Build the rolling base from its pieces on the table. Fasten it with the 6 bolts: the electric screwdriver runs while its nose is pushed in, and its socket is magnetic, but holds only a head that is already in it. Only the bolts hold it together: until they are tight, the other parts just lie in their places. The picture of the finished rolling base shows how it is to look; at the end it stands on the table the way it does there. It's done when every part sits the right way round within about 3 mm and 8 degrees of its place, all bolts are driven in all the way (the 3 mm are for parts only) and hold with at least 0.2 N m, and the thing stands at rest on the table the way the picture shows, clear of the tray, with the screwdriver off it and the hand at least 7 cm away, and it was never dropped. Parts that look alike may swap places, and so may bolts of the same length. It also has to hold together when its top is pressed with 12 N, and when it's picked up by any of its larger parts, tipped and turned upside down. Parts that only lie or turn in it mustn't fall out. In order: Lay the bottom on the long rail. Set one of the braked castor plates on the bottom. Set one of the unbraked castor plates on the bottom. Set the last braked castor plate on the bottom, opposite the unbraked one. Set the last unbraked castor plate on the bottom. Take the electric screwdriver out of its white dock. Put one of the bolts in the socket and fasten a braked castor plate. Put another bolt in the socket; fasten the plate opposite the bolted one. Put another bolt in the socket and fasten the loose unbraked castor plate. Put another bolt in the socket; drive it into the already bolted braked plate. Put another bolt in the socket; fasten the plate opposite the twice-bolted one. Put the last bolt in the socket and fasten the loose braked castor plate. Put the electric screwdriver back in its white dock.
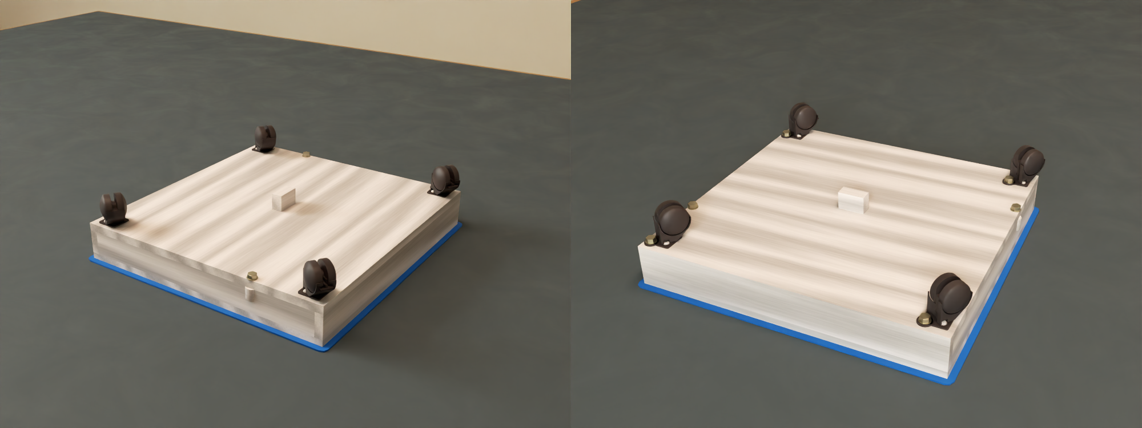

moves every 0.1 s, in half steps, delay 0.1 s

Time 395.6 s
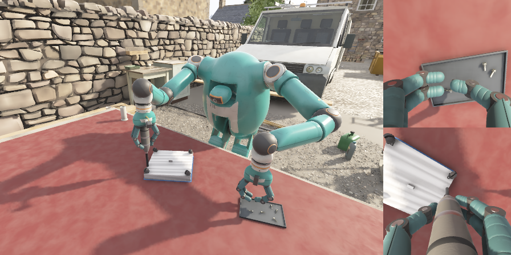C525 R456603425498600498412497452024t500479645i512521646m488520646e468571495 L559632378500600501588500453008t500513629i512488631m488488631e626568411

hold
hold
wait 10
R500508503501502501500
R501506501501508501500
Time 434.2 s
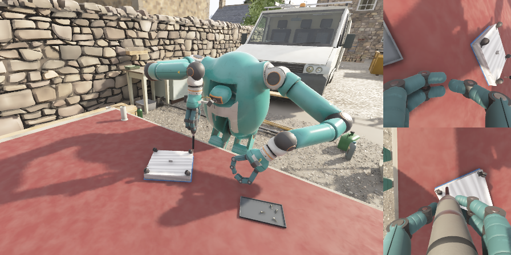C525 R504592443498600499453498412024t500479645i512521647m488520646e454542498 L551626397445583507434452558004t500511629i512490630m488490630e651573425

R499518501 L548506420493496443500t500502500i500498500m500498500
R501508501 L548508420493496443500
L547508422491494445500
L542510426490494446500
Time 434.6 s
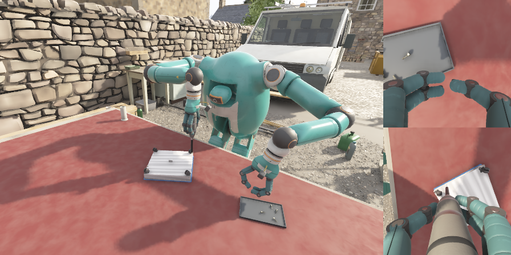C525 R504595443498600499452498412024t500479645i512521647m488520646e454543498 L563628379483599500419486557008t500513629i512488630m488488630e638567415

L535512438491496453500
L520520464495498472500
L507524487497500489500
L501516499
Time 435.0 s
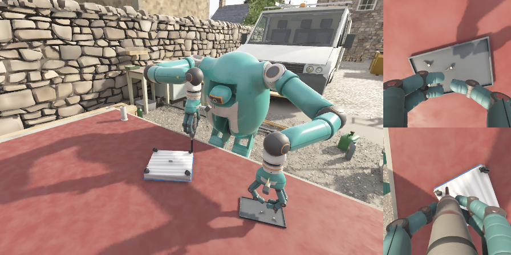C525 R504595443498600499452498412024t500479645i512521646m488520646e454543498 L569631370506600496417507555008t500513629i512488630m488488630e629567411

hold
hold
hold
hold
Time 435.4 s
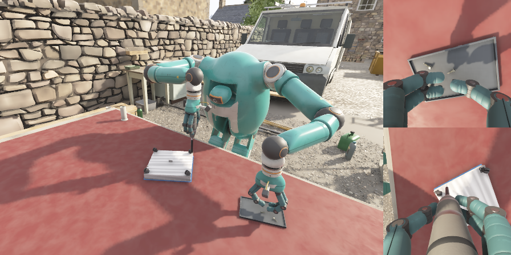C525 R504595443498600499452498412024t500479645i512521647m488520646e454543498 L569632370506600496417508555008t500513629i512488630m488488630e629567412

hold
hold
hold
hold
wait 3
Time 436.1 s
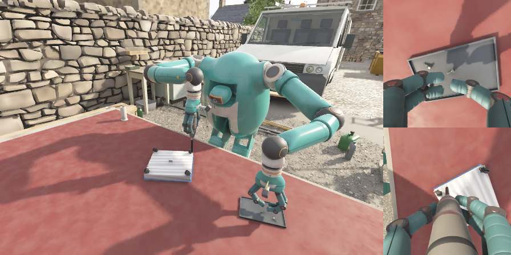C525 R504595443498600499452498412024t500479645i512521647m488520646e454543498 L569633370506600496417508555008t500513629i512488630m488488630e629567412

hold
hold
hold
hold
hold
hold
Ri500481492
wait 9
R500500500
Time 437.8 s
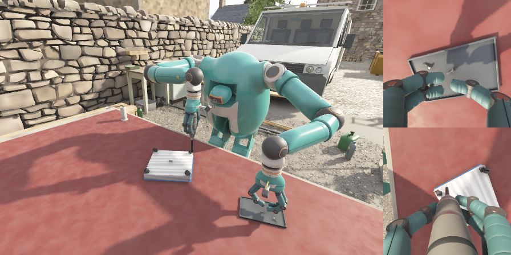C525 R504595443498600499452498412024t500479645i512520646m488520646e454543498 L569633370506600496417508555008t500513629i512488630m488488630e629567412

R501506499
R503514497
R501514499
R500510500
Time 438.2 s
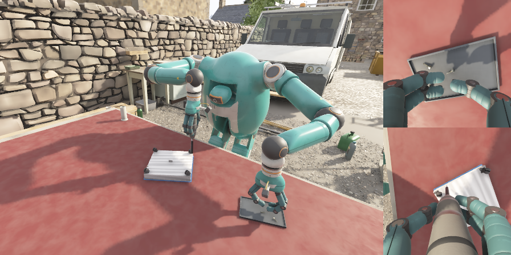C525 R505597443498600499452499412024t500479645i512520646m488520646e454545498 L569633370506600496417508555008t500513629i512488630m488488630e629567412

R500506500
R500506500
R500504500
hold
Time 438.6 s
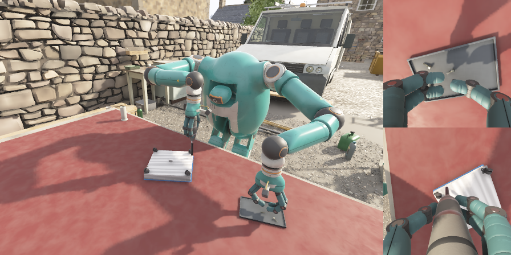C525 R504599443498600499452498412024t500479645i512520646m488520646e454546498 L569633370506600496417508555008t500513629i512488630m488488630e629567412

R500500500
R501500499
R501500499
R501500501
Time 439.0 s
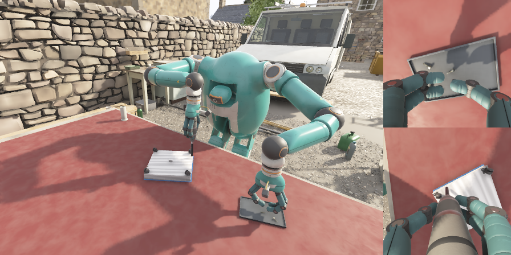C525 R505599443498600499452498412024t500479645i512520646m488520646e455546498 L569633370506600496417508555008t500513629i512488630m488488630e629567412

hold
R499500501
hold
R499500501
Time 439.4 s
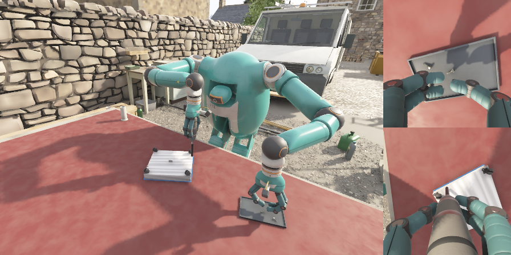C525 R504600443498600499452498412024t500479645i512520646m488520646e454546498 L569633370506600496417508555008t500513629i512488630m488488630e629567412

R499500499
hold
R500500497
R501500499
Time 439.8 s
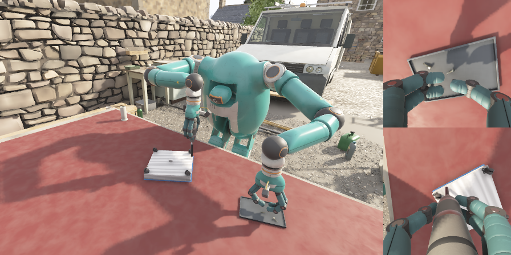C525 R504600443499600499453499412024t500479645i512520646m488520646e454547498 L569633370506600496417508555008t500513629i512488630m488488630e629567412

R503500500
R503500500
R503500503
hold
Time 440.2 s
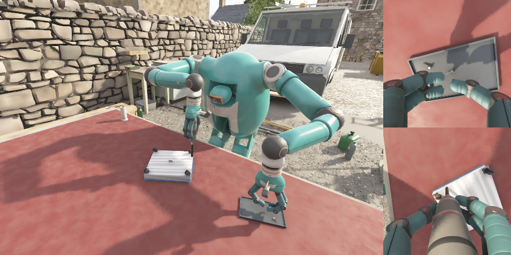C525 R505600443498600499452499412024t500479645i512520646m488520646e455547498 L569632370506600496417508555008t500513629i512488630m488488630e629567412

R500500503
R499500501
R497500500
hold
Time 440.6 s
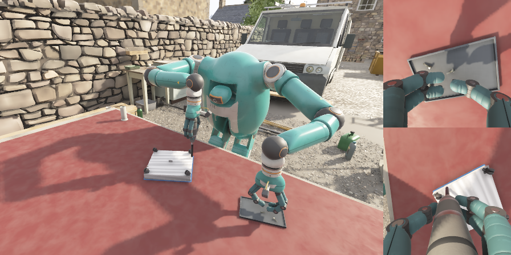C525 R505600443498600499453498412024t500479645i512520646m488520646e454547498 L569633370506600496417508555008t500513629i512488630m488488630e629567412

R499498499
R500498497
hold
R501500499
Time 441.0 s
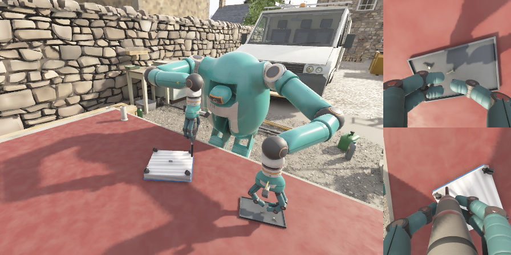C525 R504600443499600499452499412024t500479645i512520646m488520646e454547498 L569633370506600496417508555008t500513629i512488630m488488630e629567412

hold
R501498501
hold
hold
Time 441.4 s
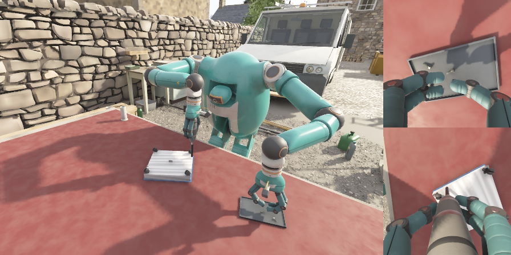C525 R505600443498600499452498412024t500479645i512520646m488520646e455547498 L569633370506600496417508555008t500513629i512488630m488488630e629567412

hold
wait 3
Re521602502
hold
hold
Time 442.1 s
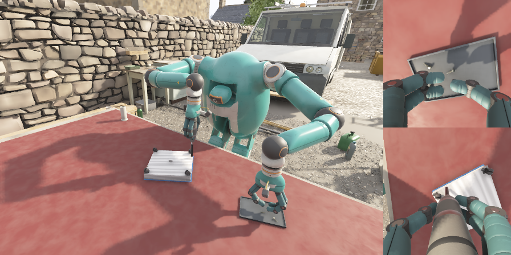C525 R505601443499600499452499412024t500479645i512521646m488520646e457560498 L569633371506600496417508555008t500513629i512488630m488488630e629567411

L500496500
R500500500i500481493
hold
hold
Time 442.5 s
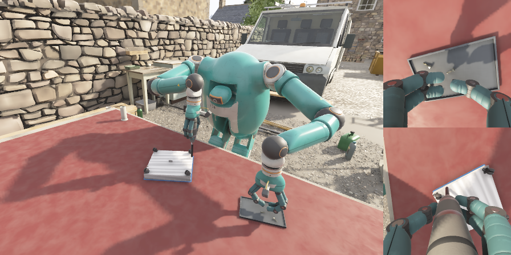C525 R504600443498600499452499412024t500479645i512521646m488520646e457559498 L569632371506600496417508555008t500513629i512488630m488488630e629567412

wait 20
R500502500
R499504499
R499506499
R501508499
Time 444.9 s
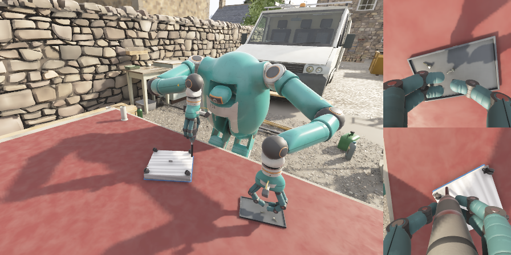C525 R504601443499600499453499412024t500479645i512520646m488520646e457560498 L569632371506600496417508555008t500513629i512488630m488488630e629567412

R503508500
hold
R501506501
R499508501
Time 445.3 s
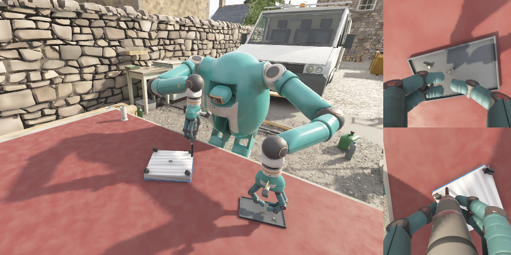C525 R505601443498600499452498412024t500479645i512520646m488520646e458560498 L569633371506600496417508555008t500513629i512488630m488488630e629567412

hold
hold
R499506499
R499508499
